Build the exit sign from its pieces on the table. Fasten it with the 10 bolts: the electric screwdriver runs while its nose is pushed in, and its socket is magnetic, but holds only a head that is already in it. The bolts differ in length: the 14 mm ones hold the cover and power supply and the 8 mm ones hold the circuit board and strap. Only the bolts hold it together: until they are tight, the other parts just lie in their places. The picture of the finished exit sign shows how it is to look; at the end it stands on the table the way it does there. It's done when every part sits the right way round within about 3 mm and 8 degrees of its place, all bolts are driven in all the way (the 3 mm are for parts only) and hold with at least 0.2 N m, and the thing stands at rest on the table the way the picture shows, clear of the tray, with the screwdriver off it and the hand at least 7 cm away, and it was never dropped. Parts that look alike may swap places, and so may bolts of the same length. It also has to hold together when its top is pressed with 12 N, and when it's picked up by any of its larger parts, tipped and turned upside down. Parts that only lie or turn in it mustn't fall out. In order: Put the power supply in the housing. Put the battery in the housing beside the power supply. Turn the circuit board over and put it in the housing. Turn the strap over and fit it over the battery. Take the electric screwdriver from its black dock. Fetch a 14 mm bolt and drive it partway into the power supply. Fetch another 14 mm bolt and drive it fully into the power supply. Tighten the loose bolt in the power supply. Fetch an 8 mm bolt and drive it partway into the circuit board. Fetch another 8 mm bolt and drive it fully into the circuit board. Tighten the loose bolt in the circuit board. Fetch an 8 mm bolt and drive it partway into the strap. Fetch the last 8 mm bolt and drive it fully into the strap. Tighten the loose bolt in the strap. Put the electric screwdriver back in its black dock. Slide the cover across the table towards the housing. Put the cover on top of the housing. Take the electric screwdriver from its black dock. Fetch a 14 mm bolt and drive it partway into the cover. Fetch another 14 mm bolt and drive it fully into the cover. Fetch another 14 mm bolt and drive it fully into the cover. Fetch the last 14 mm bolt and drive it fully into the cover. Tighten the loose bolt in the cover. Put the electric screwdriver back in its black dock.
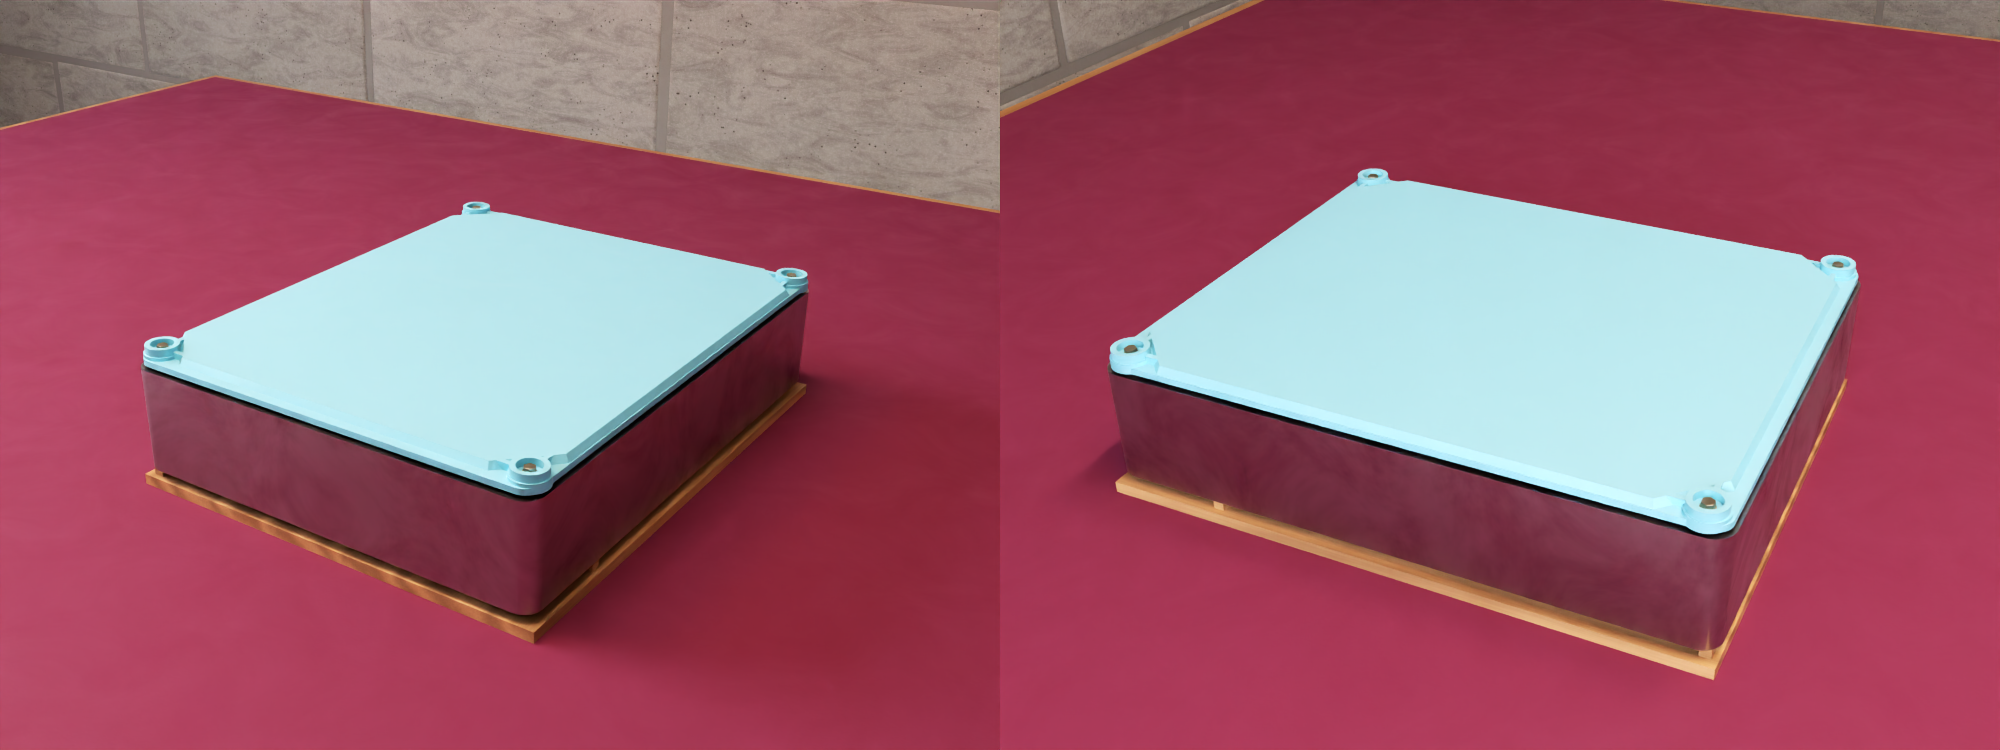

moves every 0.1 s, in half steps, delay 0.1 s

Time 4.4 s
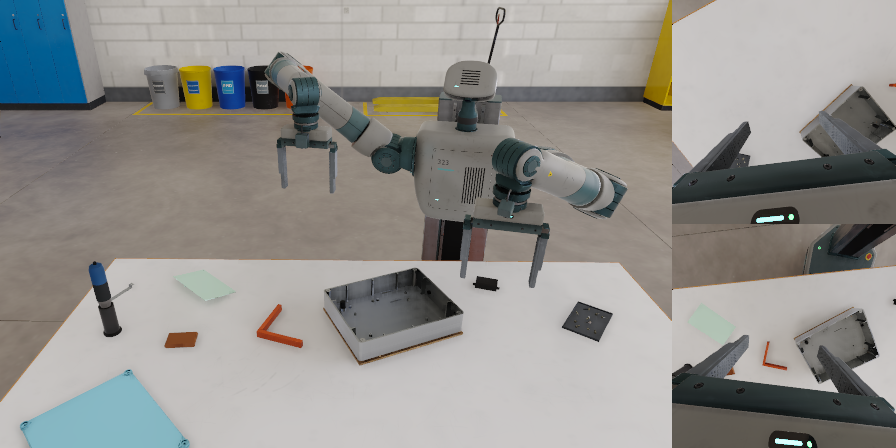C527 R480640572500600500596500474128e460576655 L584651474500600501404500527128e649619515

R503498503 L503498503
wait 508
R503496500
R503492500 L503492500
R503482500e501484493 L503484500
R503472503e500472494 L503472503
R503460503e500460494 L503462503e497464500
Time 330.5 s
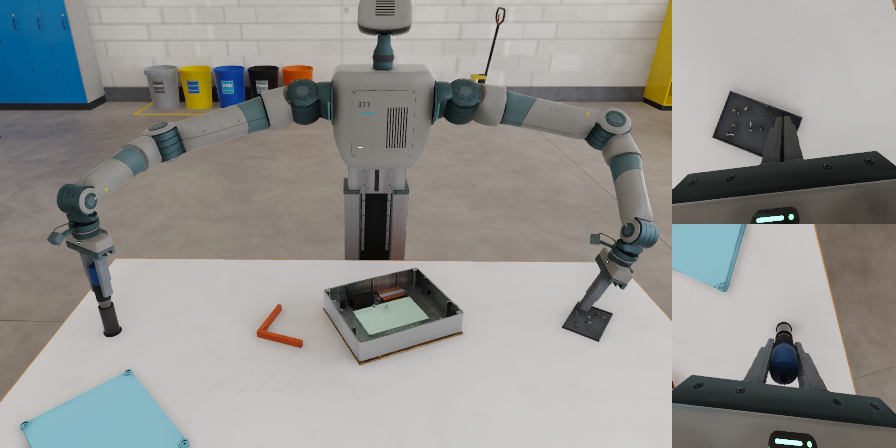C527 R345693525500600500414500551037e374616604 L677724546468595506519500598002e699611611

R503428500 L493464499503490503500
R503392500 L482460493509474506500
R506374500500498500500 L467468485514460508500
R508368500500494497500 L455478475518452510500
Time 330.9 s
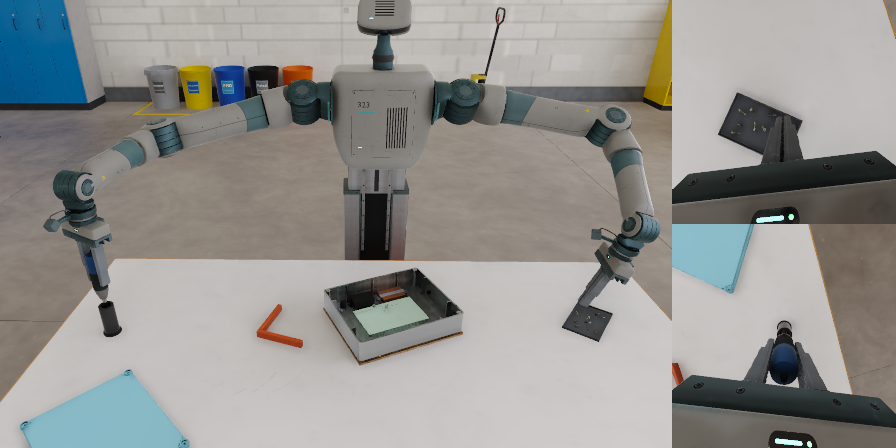C527 R345681524500600500414500551037e373613604 L675719545466594506510497599002e699609612

R528386497500490492500 L446488469521448510500
R561416492500486489500 L442490468523448511500
R595450489500484486500 L440490469524448510500
R617472486500484486500 L442488471524448510500
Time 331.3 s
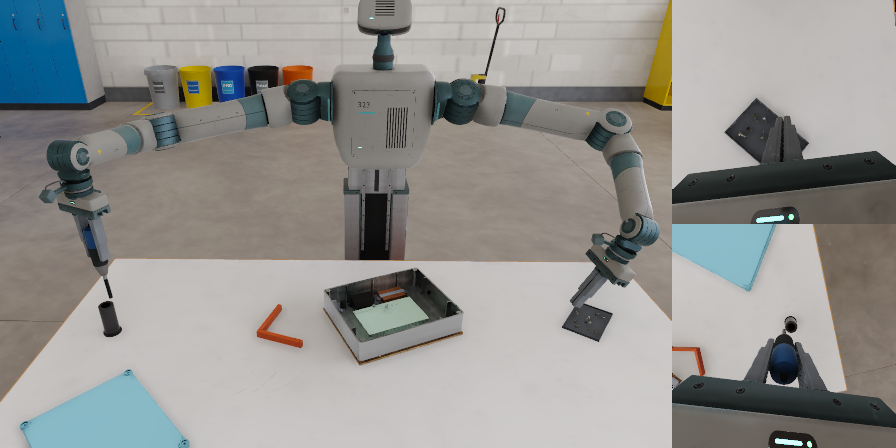C527 R351664523505600500411504546037e373607604 L666716540459591506481485597002e699611609

R624484485500484486500 L443490472524448510500
R627490482498484484500 L445490471524448510500
R629492481498484484500 L443490469527448510500
R631494481498484484500 L442490468528450511500
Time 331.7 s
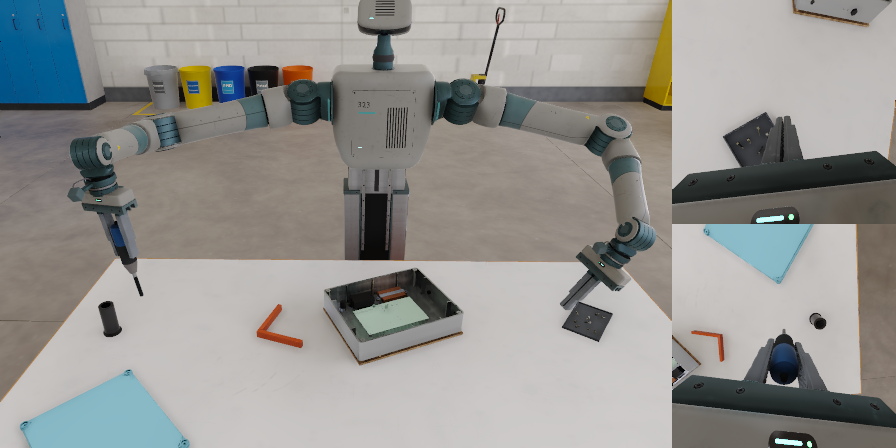C527 R371662520512599501408511537037e373608604 L657715534452588506454470583002e697613605

R633494479498484484500 L440492466530450510500
R633494479497484486500 L442494468530450510500e484516462
R633492479497484486500 L442494468530450510500
R634492481497484486500 L443492469531452511500
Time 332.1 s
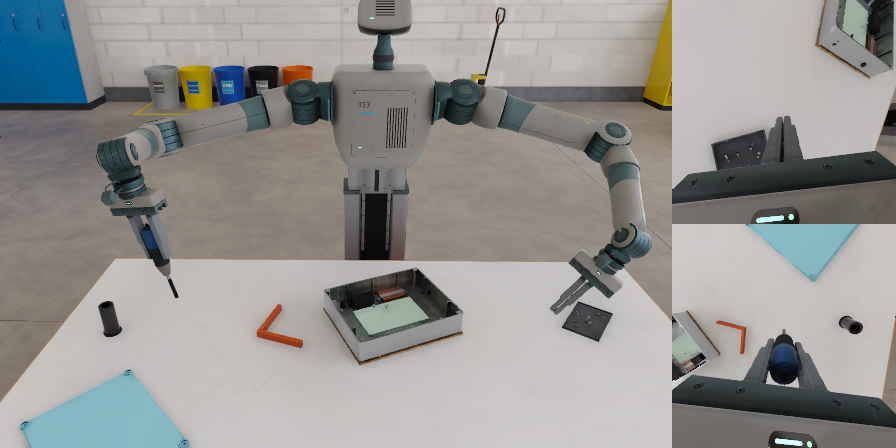C527 R393661517520598501406518529037e375611600 L647714528446584506435454560002e695616599

R633490482497484486500 L445490471533452510500
R633490482496486484500 L443488469533454510500
R633490482496486484500 L442488468534454511500
R633490482496484484500 L442490468534454511500
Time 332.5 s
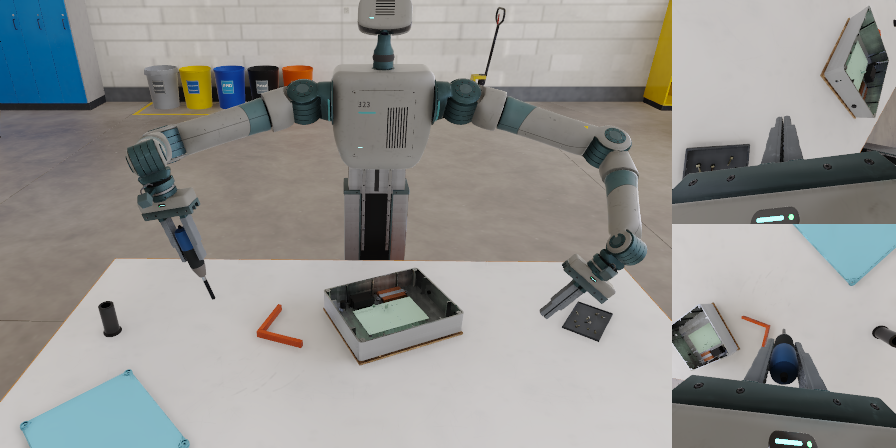C527 R415661513527596502406526520037e378615594 L637712523439579505425441530002e693619594

R634490481496484484500 L440490466537454511500
R633492479496484484500 L442488468537456511500
R631492481496486484500 L440488469537456511500
R630492482494486486500 L442488471538458510500e479510462
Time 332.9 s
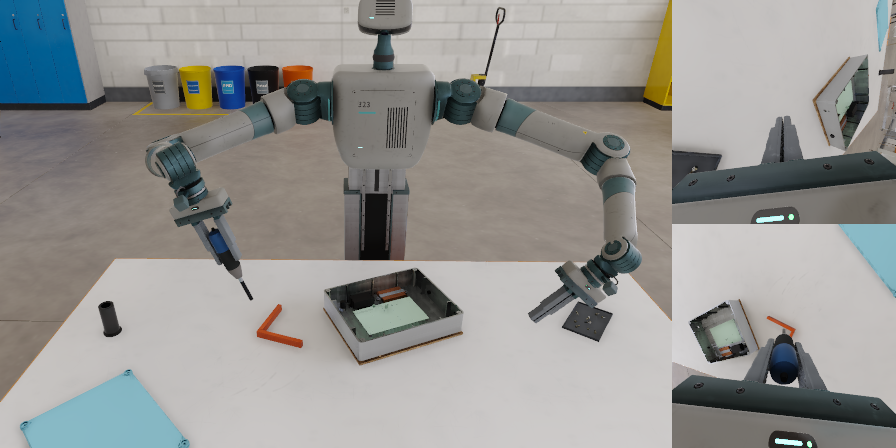C527 R438660510535594502407535510037e383620585 L627711517433574505426433496002e689622589

R629492481494486486500 L443488469540458511500
R629490481493486484500 L443488469540458511500
R627490479493486484500 L442490468540460511500
R629490481493486484500 L440488469543460511500
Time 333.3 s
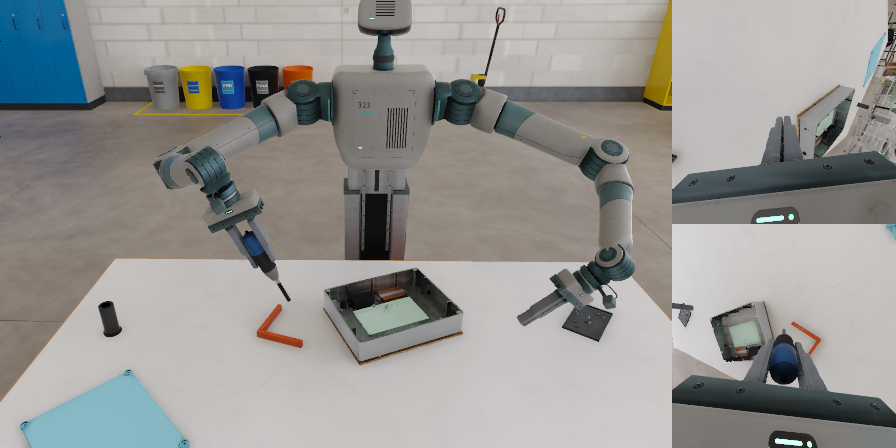C527 R460659506542591503409542502037e390625576 L617709511427568504435433463002e686624583

R630490482493484484500 L440486469543462511500
R630490482493486487500 L440486469543462511500
R630490482491486486500 L442486468543464511500
R629490481491486486500 L440488466545464511500
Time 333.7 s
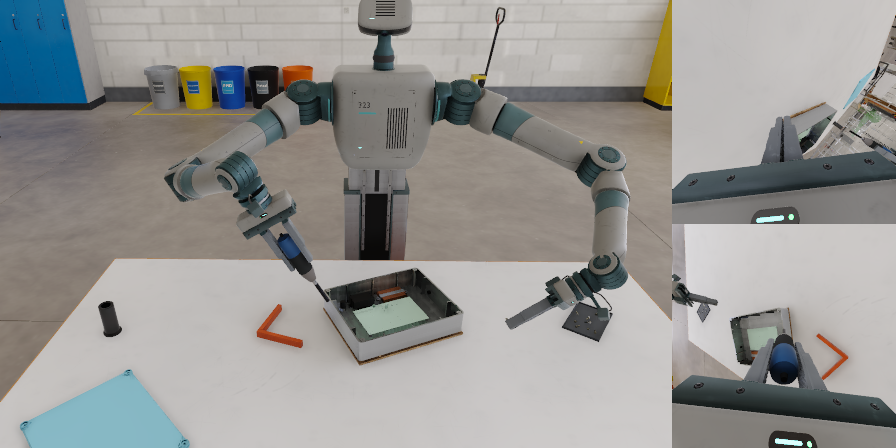C527 R482658503549587503413549492037e400629566 L608707505422562504451443434002e682626577

R630492482491486486500 L440488466545464511500e463510455
R631490481491486486500 L442488468545466511500
R633490482491488486500 L445488468545466511500
R630490482490488485500 L443488469548468511500e462532468
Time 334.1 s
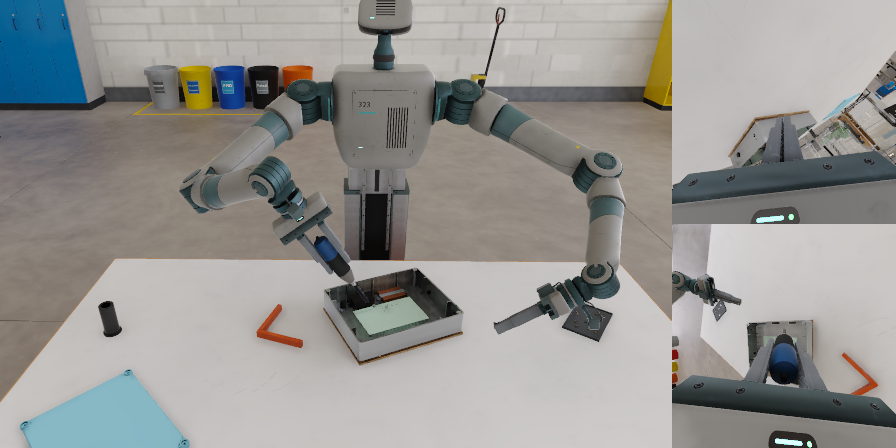C527 R504658499555583504418555483037e412633556 L598706499417556503470461413002e677628571

R627490482490488485500 L440486469548468511500e460542475
R626490484490488485500 L439486471548470511500
R627490482490488485500 L438488475543472511500e460542480
R629490481490488485500 L438492483534478508500
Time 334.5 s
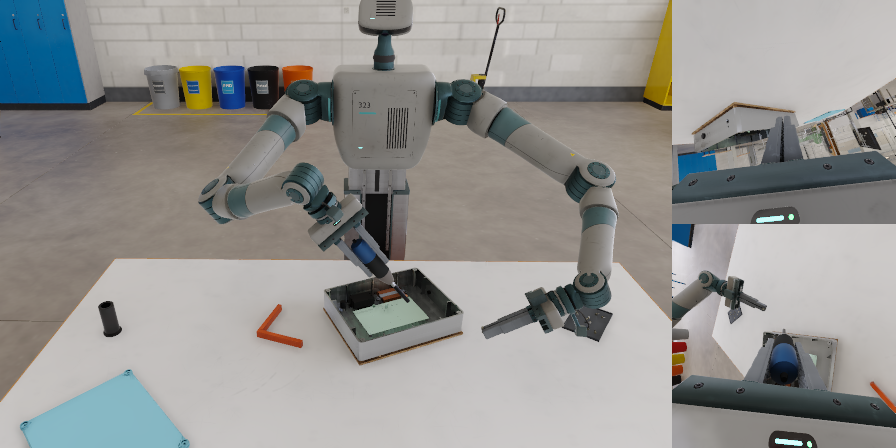C527 R526657496562578504425561474037e426637548 L588704493413549503489487402002e671633566

R621488479489490486500 L443494492523484505500
R607488482490490487500 L453494499511492503500
R583492487493492490500 L468496504
R552500493496494493500 L477498506
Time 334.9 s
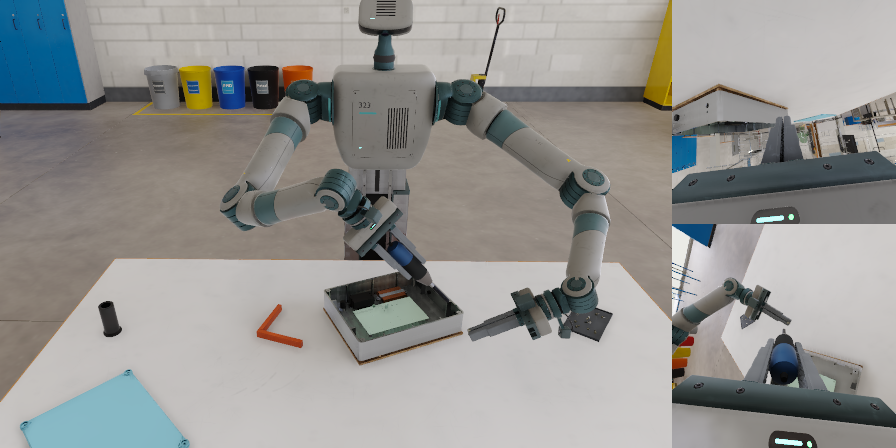C527 R546656492567574504431564466037e440638542 L580703491411546502498499400002e667637564

R525506497497498494500 L484498504
R507508501 L487498504
L490498504
R497500503
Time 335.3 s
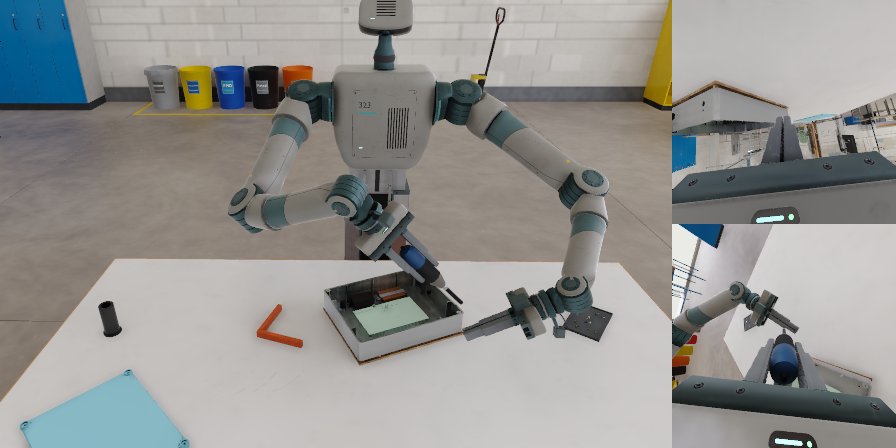C527 R552657491569572504434566464037e446640541 L577703492411546502498500400002e666637564

hold
hold
hold
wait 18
R503496503500500503500
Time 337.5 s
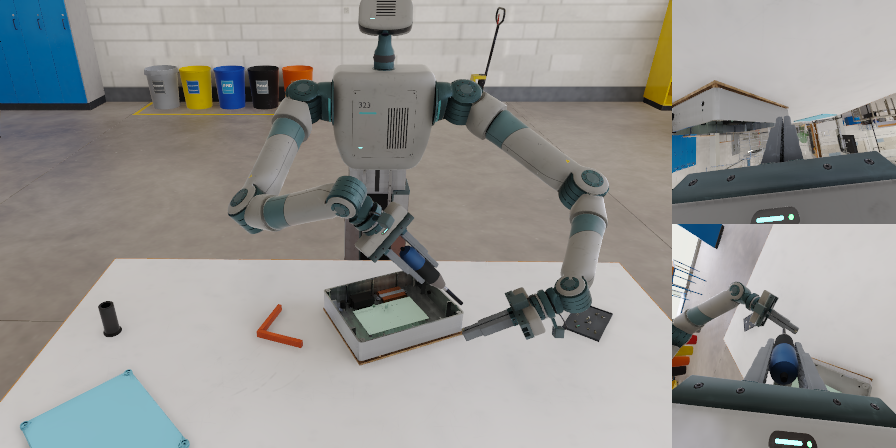C527 R551658491569572504434566464037e446640541 L577703492411546502498500400002e666638564

R513498504499500513500
R525500505499500524500
R538502507497500534500
R545502505497500542500
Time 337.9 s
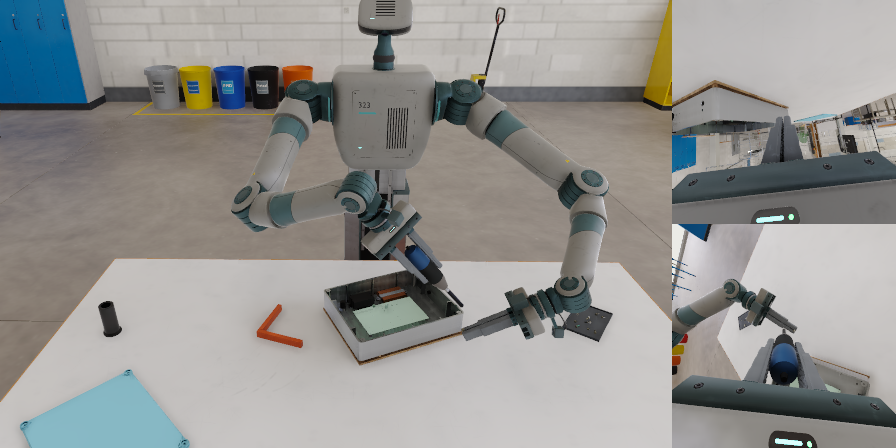C527 R554658492563578504428560464037e449637539 L577703492411546502498500400002e666638564

R550502507497500545500
R550500507496502547500
R548500505496502547500
R548500505496502547500
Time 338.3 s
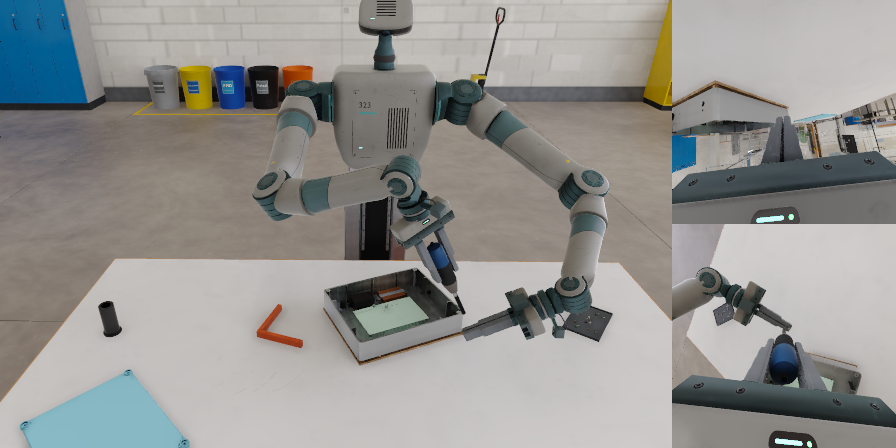C527 R563659492540592503415538463037e464626532 L577704492411546502498500400002e666638564

R548498505496500547500
R547498507497500545500
R541496507497500540500
R533498507496502533500e605446508
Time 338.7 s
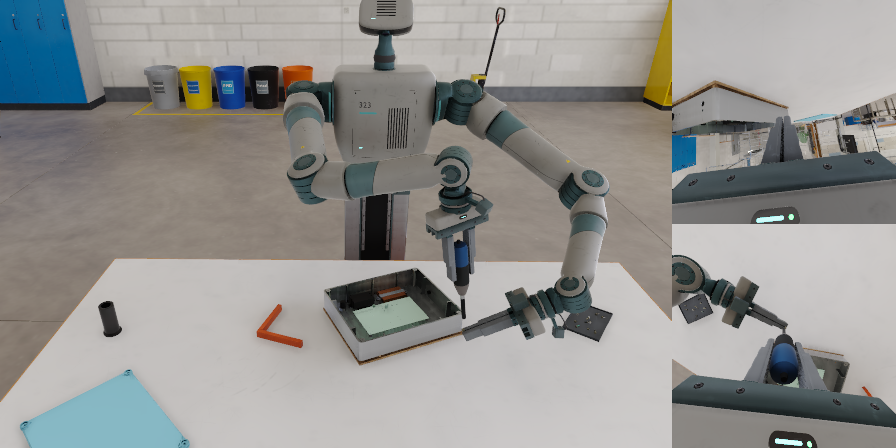C527 R572660493514599502408513463037e485614529 L577704492411546502498500400002e666638564

R520502506497502523500 Le491508497
R507504504e541472504
R499506504500500506500
R497502503
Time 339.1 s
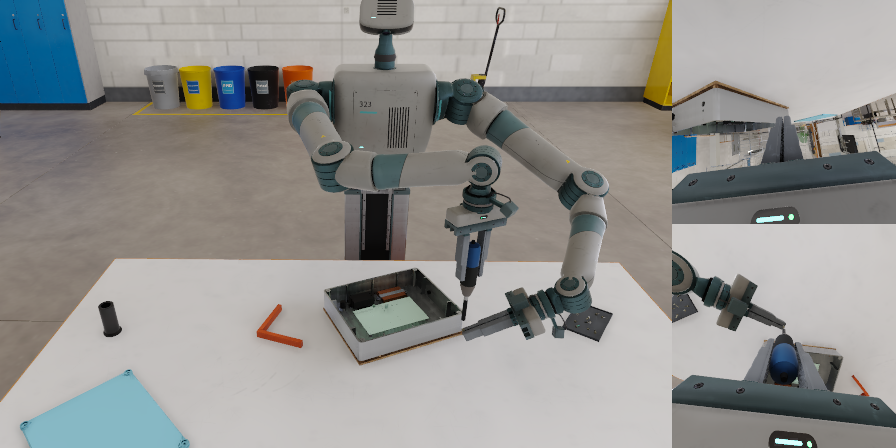C527 R575662493500600500407501464037e499607530 L577704492411546502497500400002e666638564

hold
hold
hold
hold
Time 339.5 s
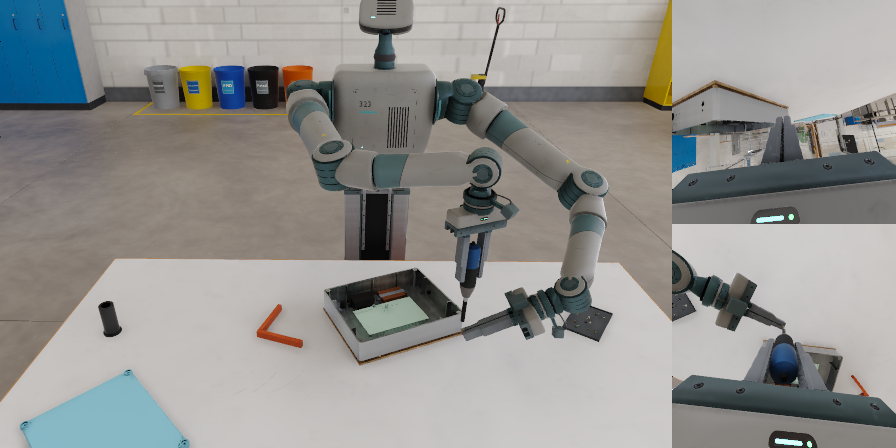C527 R575662493500600501407500463037e499606530 L577704492411546502498500400002e666638564

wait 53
R499498501
R499500501
R500504500
R501508499
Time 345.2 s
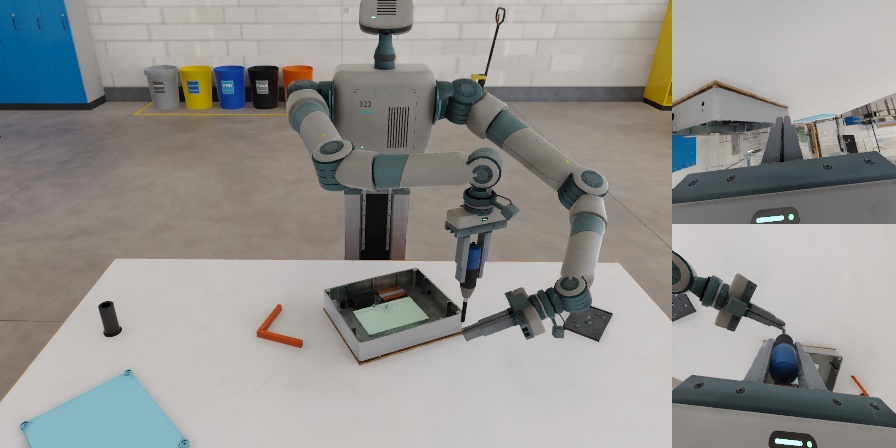C527 R575663493500600501407500463037e499606530 L577704492411546502498500400002e666638564

R501510499499498499500
R501512499
R500510500
R499508501
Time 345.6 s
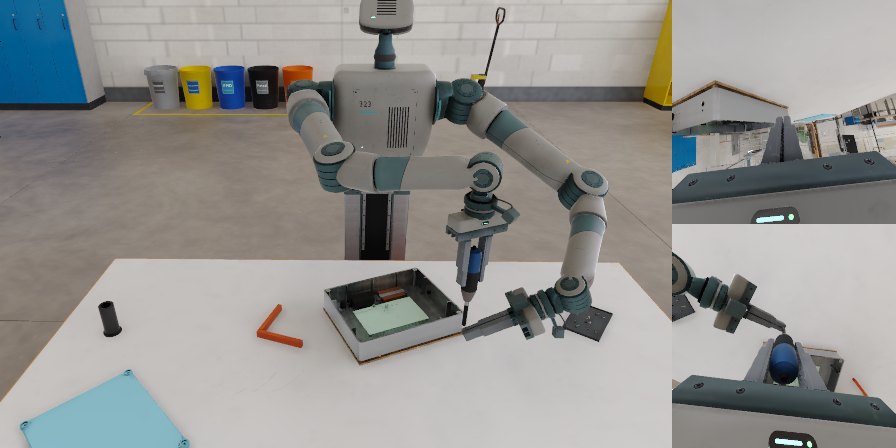C527 R576665492500600500407500463037e500607530 L577704492411546502498500400002e666638564

R500506503 L497496503
R499504504
R499502504
R497500503
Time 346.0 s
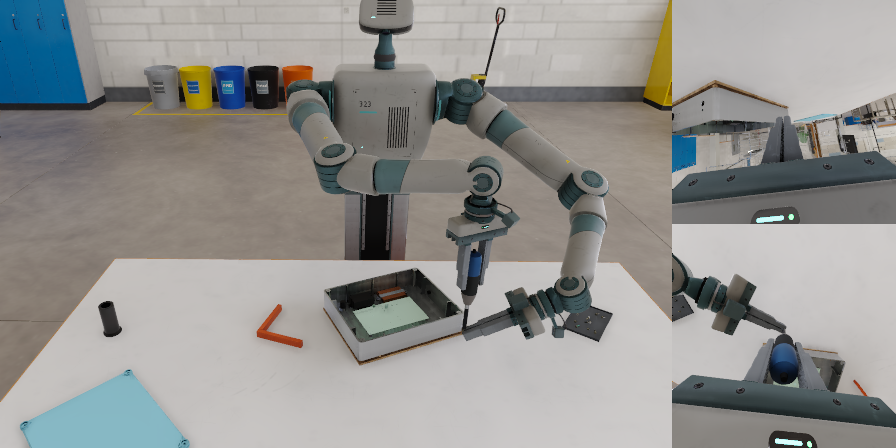C527 R576667492500600500407500463037e500608531 L577703492411546502498500400002e666638564

R496500501
hold
hold
R500496503
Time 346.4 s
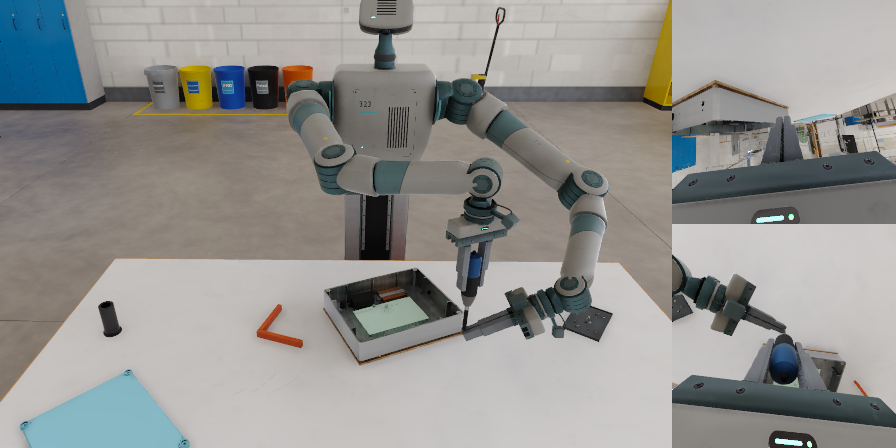C527 R576668492501600500407501463037e500609531 L577704492411546502498500400002e666638564

hold
R500496506
hold
R496498507500500500500
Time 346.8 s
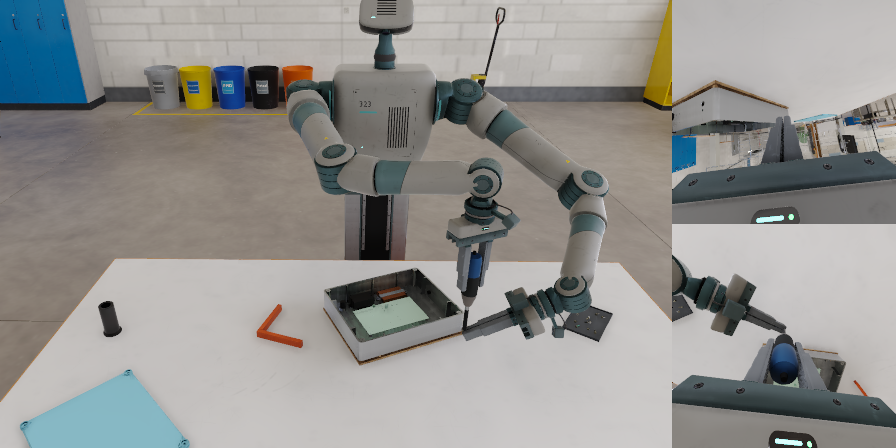C527 R577668492500600500407500463037e500609531 L577704492411546502497500400002e666638564

hold
R493498504
hold
R494496500 L500494503501500501500
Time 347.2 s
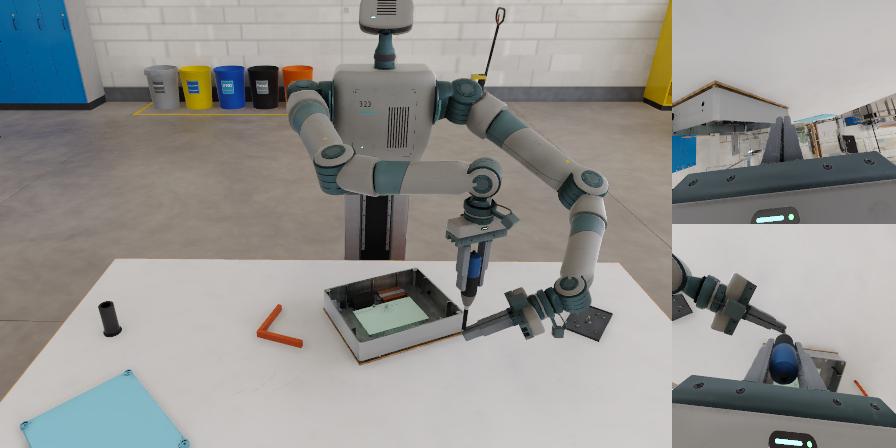C527 R576668492500600500407500463037e500609531 L577704492411546502497500400002e666638564

hold
R499498499
hold
R500496503
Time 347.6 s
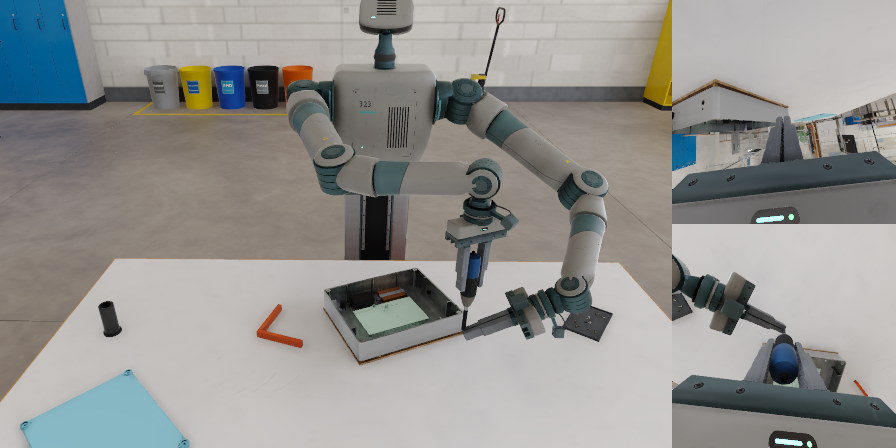C527 R576668492501600501407501463037e500609531 L577703492411546502498500400002e666638564

hold
R500496506
hold
R497498503
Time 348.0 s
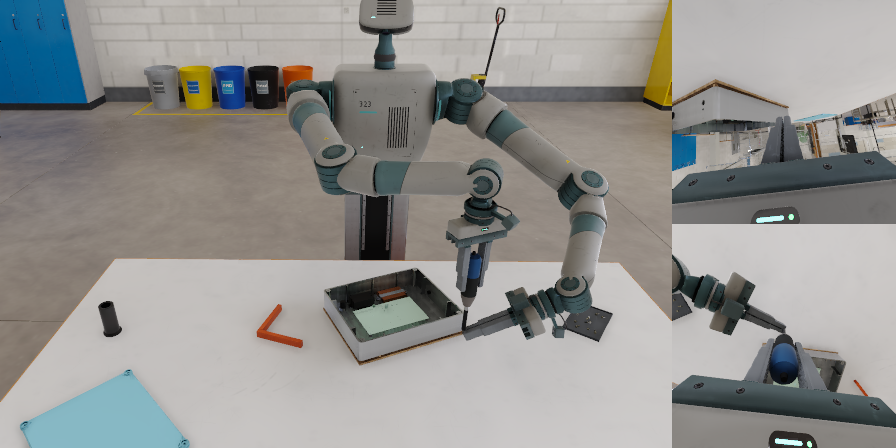C527 R576668492500600501407500463037e500609531 L577703492411546502498500400002e666638564

hold
hold
hold
hold
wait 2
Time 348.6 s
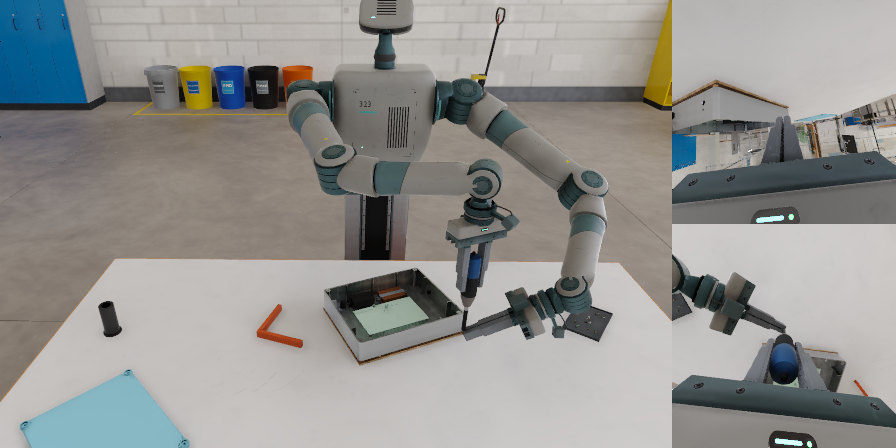C527 R576668492500600501407500463037e500609531 L577703492411546502498500400002e666638564

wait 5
L497498503500500500514
L497498503500500500506
L497498503500500500497
hold
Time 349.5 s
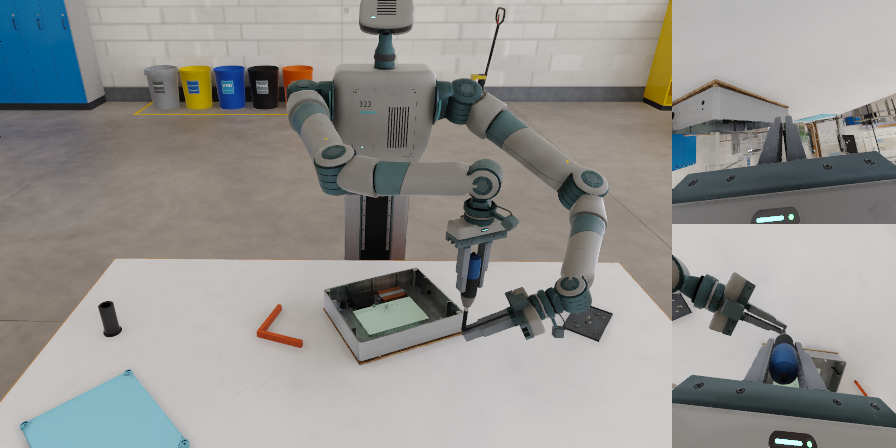C527 R576668492500600500407500463037e500609531 L577703492411546502498500400008e666638564

R497492503 L499498501499500499497
R497482503
R497470503
R499462504 L499498504500500500500
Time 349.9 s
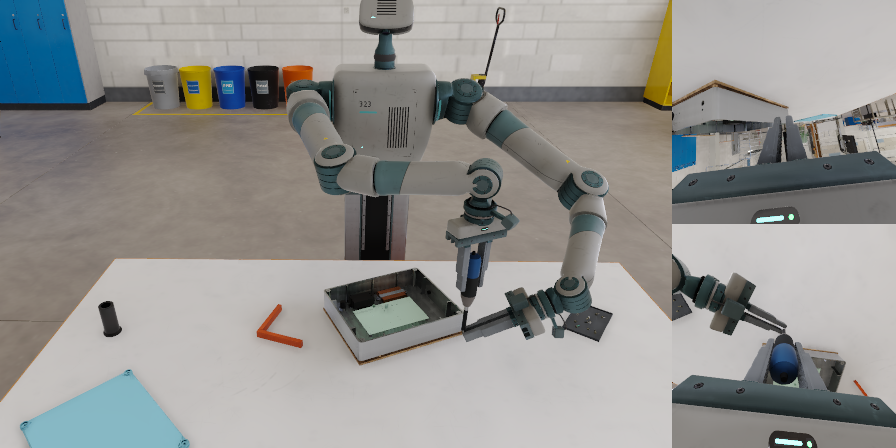C527 R576667492500600500407500463037e500609531 L577703492411546502498500400008e666638564

R499460504
R499470504
L499496501500500500503
L499496501500500500503
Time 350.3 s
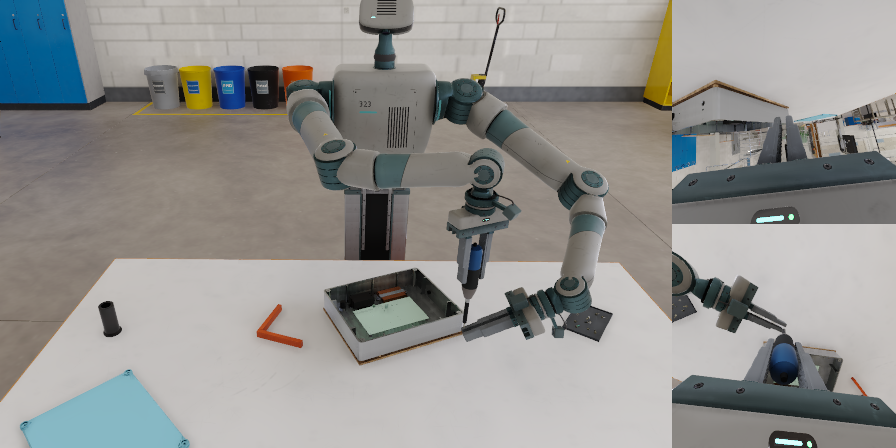C527 R576662492500600500407500463037e500606530 L577704492411546502498500400008e666638564

R497494503
L497498503500500500497
hold
hold
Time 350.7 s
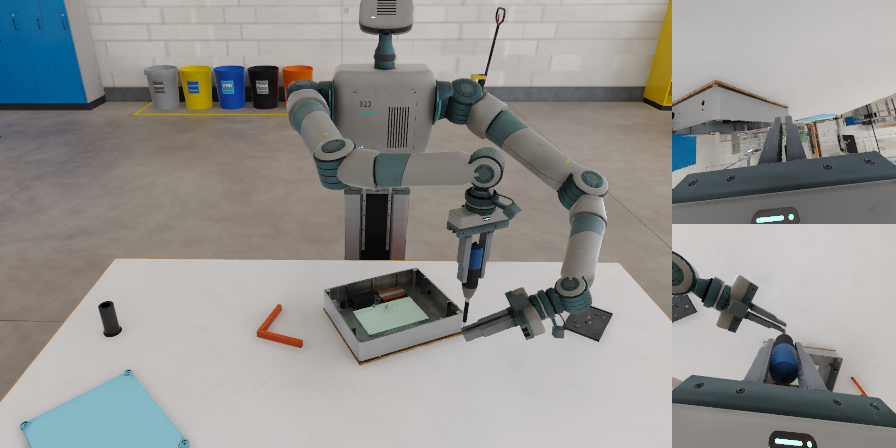C527 R576662492500600500407500463037e500605530 L577703492411546502497500400007e666638564

hold
hold
hold
hold
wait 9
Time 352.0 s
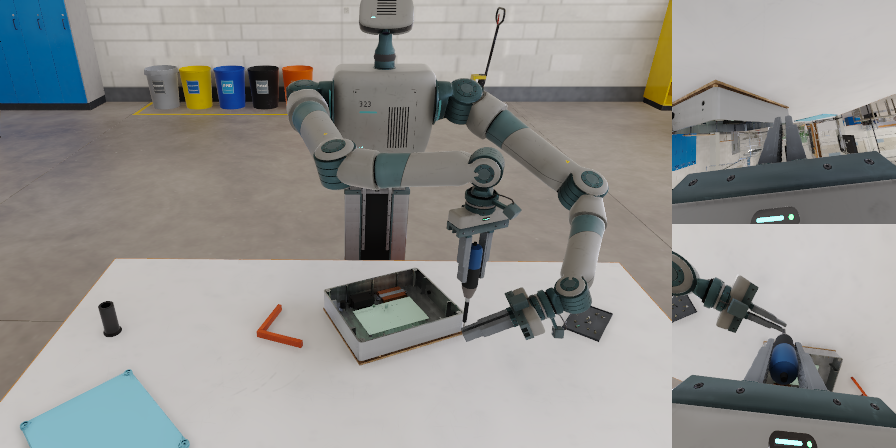C527 R576662492500600500407500463037e500605530 L577704492411546502497500400007e665638564

hold
hold
hold
hold
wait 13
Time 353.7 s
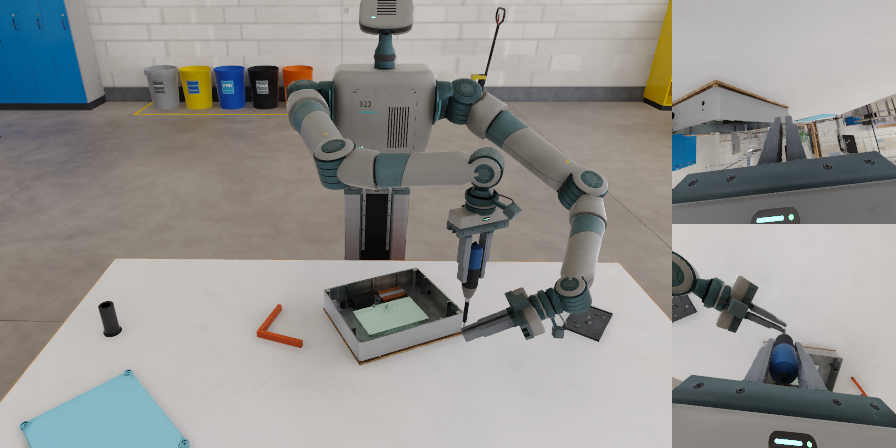C527 R576662492500600500407500463037e500605530 L577704492411546502497500400007e665638564

hold
hold
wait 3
R493496507 L509496503
R482496516 L533496501499500499500
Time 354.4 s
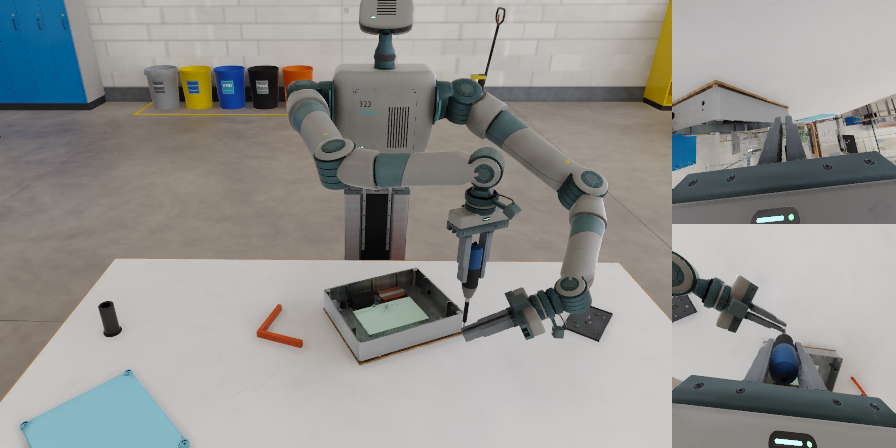C527 R576662492500600500407500463037e500605530 L577704492411546502497500400007e665638564

R468498527 L559498502490506496500
R454500539 L578502507470516493500
R444500548 L585504516452528489500
R437498553e425508491 L585506525439536485500
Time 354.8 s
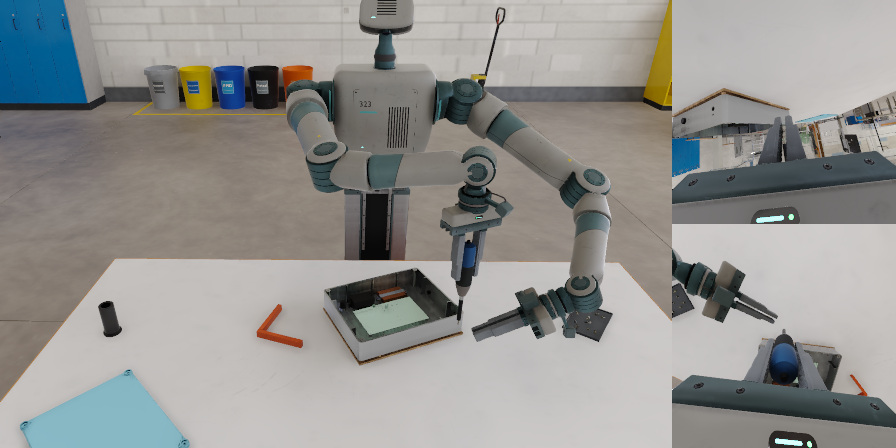C527 R572662496500600500407500463037e494607529 L585704492412548502494494400007e668637566

R431498556e419494491 L581506532435540483500e540480531
R430498557 L578504538433542482500
R428498558 L578502538436544482500
R428498558 L577504539436548482500
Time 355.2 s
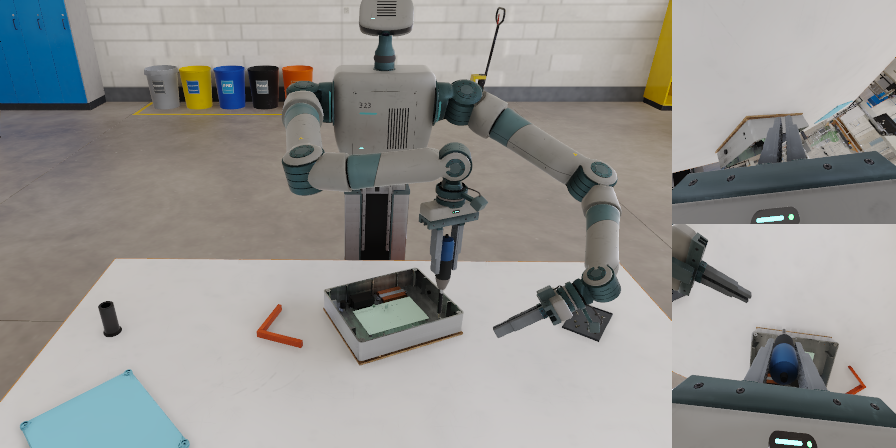C527 R561663504500600499407500463037e480608527 L599705497417556502472461412007e675634572

R428500558501498501500e425486502 L577506539439550482500
R430500560e424476503 L575508540439550482500
R430500560 L574508539442552482500
R430502560 L577508539442554482500
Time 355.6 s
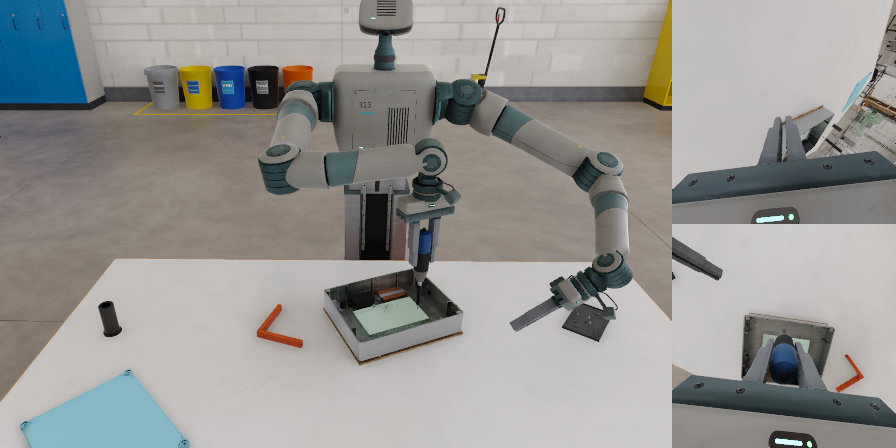C527 R550663513500600499407500462037e466607528 L612706503424565501446438443007e682630580

R431504558 L577504536445556482500
R433504557 L578504535446556481500
R434504556 L578506535448558482500
R431504556 L578506535450558482500
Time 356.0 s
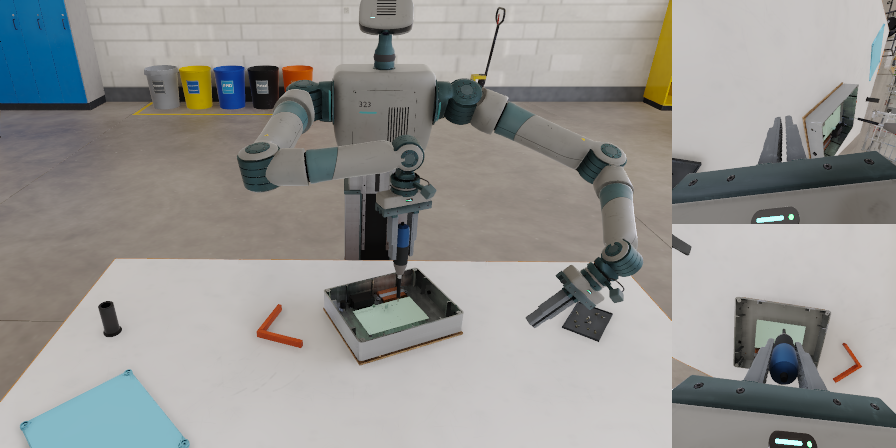C527 R538665523500600499408500462037e454607529 L625708509432574501427433486007e687627587

R430504557 L579506536450560482500
R428504558 L581506538452562481500
R431502558 L579504536453564482500
R433500560 L579506539456566482500
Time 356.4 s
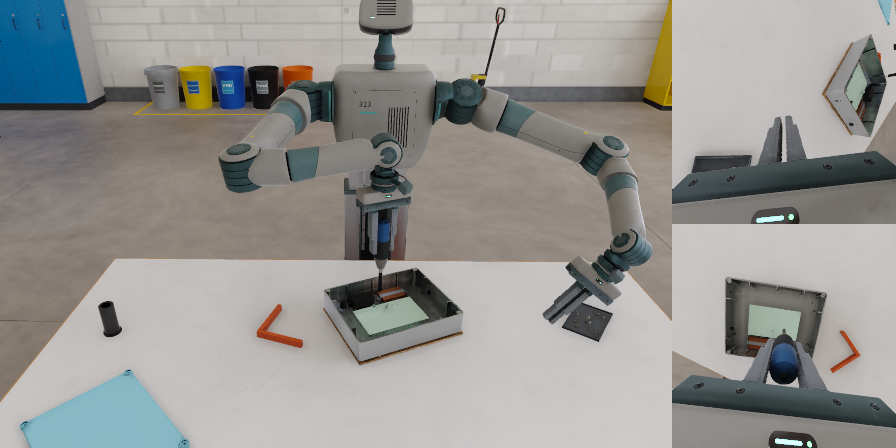C527 R527666532500600499408500462037e442609533 L639709515441581500423444531007e691623594

R434500558 L579506536457566481500
R434500558 L579506536460566480500e516474527
R437510553 L581506535460568480500
R447528543 L579504536463570480500
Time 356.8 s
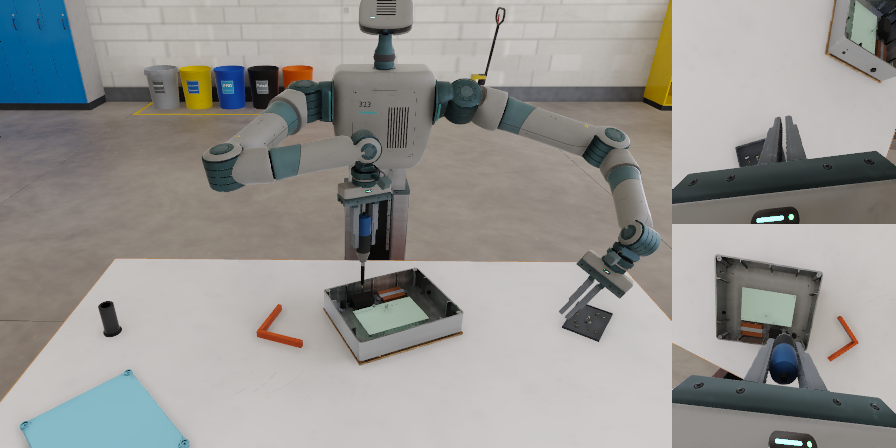C527 R516667541500600500408500462037e432610537 L653711521450587500438464570007e694619600

R461546531 L579502536466570480500
R477554517e479534519 L578502535469570480500
R489550509 L571506531470566482500
R494538503 L554520525476558485500
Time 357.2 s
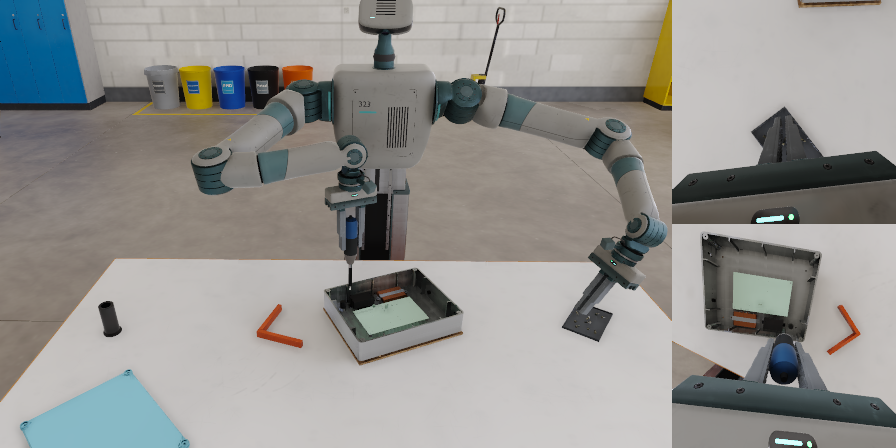C527 R509673547500600500408500462037e424614542 L666712527460592500469487594007e697615605

R496526501 L534528520483542489500
R497514503 L514530511490524493500
R497508503 L503524506
L497516503499504499500
